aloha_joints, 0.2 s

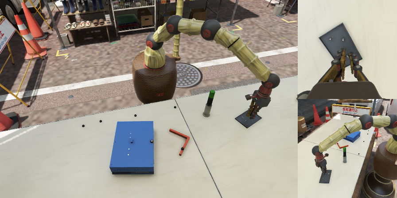R joints -39 46 27 48 0 58 -43, 625 484 58, 0 0 -100, 99 -13 0, 11. Torso joints 174. Base. Camera 1221 -277 961, -70 13 -70, 22 98 -4
[-0.682, 0.811, 0.473, 0.839, -0.001, 1.019, -0.754, 0.08, 0.174, 0.000, 0.000, 0.000]

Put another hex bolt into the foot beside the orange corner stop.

[-0.660, 0.774, 0.516, 0.889, 0.003, 0.959, -0.768, 0.08, 0.174, 0.000, 0.000, 0.000]
